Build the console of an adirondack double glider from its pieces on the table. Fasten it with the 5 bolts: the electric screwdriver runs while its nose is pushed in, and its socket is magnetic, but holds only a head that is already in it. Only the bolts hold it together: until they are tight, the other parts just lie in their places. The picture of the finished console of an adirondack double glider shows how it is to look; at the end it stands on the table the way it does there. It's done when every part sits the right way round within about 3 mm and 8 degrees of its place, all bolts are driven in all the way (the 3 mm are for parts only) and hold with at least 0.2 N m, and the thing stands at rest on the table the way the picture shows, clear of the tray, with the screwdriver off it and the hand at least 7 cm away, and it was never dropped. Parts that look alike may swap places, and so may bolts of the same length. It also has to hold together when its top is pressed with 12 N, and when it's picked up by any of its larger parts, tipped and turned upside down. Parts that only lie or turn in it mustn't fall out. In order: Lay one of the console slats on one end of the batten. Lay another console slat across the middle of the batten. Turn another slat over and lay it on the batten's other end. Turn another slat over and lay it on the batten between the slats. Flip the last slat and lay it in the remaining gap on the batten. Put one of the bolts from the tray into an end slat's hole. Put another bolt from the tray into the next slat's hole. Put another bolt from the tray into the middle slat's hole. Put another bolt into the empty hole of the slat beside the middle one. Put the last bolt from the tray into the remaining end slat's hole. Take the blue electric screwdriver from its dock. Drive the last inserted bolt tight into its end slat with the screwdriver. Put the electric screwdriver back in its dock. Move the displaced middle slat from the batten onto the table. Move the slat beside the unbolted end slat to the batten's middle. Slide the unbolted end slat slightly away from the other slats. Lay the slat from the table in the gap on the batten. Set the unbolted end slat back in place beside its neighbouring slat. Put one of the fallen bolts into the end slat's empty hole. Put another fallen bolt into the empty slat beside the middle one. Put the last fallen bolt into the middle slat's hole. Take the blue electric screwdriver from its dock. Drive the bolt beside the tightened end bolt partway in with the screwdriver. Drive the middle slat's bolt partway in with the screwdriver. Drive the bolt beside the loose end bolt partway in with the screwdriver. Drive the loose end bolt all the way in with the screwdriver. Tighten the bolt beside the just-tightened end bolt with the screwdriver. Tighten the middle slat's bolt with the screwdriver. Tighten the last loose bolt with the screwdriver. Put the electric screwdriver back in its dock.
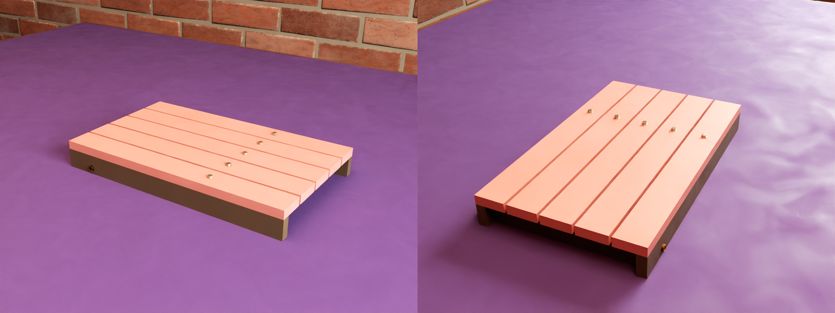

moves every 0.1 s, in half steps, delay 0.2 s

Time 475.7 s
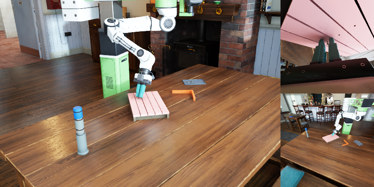C522 R490648607476585454589500454013e449557681

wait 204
R501492501
R501484501
R500476500
R500470500
R500472500
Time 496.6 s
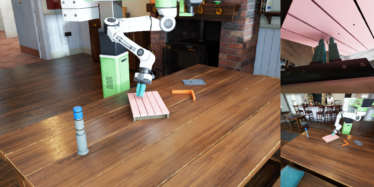C522 R490647607476585454589500454013e449556681

R499480501
R499488501
hold
hold
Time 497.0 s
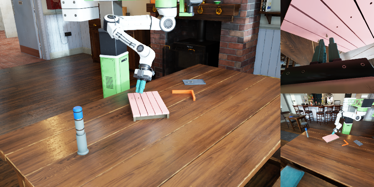C522 R490641607476585454589500454013e449551681

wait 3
B499502503
B495506512
R500498500 B488513525
B481520538
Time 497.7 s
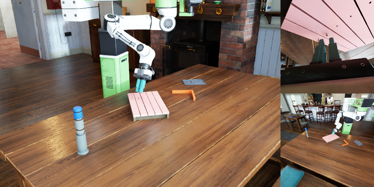C522 R490641608476585454589500454013e449551682

B476525550
B472530560
B468533567
B465535570
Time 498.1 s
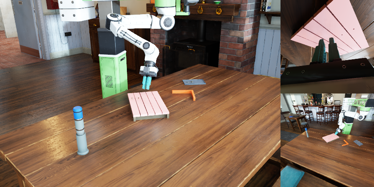C522 R502641622482585451594500465013e452551691

B465536571
B467534569
B469531563
B473528555
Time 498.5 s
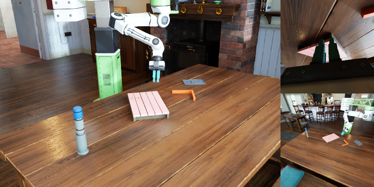C522 R519641653492585449599500485013e456551710

B479523544
B486516531
B492509517
hold
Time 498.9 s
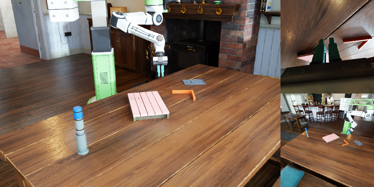C522 R527641680501585448600500502013e455551725

hold
hold
hold
hold
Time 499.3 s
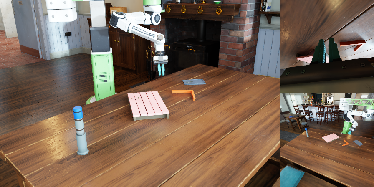C522 R528641684503585448600500505013e455551728

hold
hold
hold
hold
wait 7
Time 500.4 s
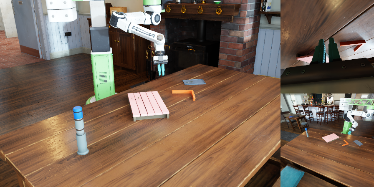C522 R528641684502585448600500505013e455551728

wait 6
R508498500503502500500
R518496502506506500505
R537492502511514501500
R556486503517522498500
R579484507524530497500
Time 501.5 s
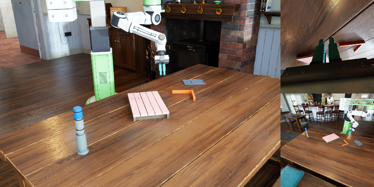C522 R531640685501587451600500502013e457551726

R593486510529536496500e589524441
R601494511530536494500
R601502511530536492500
R603510510529538490500
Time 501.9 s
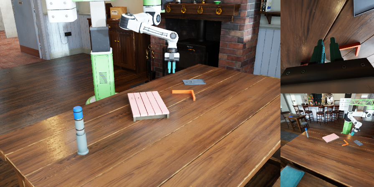C522 R548637686493595468598500479018e472553715

R606520510527538489500
R596530508525532489500e575560481
R580538506519526488500
R555542504513518491500
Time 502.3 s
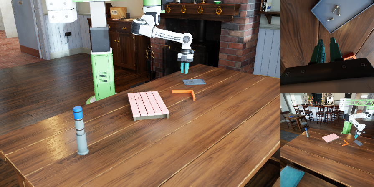C522 R571640689494599491588501453018e492562706

R531542504507512493500
R513534502
R504524499
R499512499
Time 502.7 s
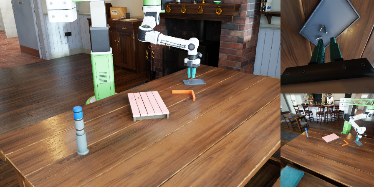C522 R581649690499600501582501442018e502572705

hold
hold
R500500500
hold
hold
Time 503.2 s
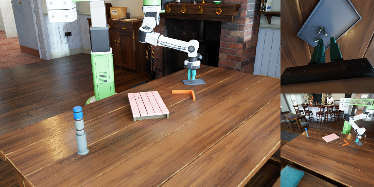C522 R581652690499600500582501442018e502574706

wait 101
R500500500500500500494
R501500501500496500500
R501504501500490500500
R503508503500480500504
R504510504500472500500
R505514506500470500500
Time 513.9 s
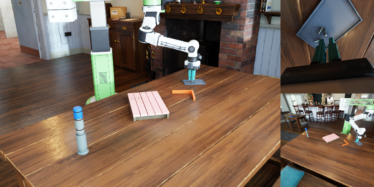C522 R581652690499600500585501447012e503574706

R503518506500476500500
R501520504500484500500
R501518501
R500514500
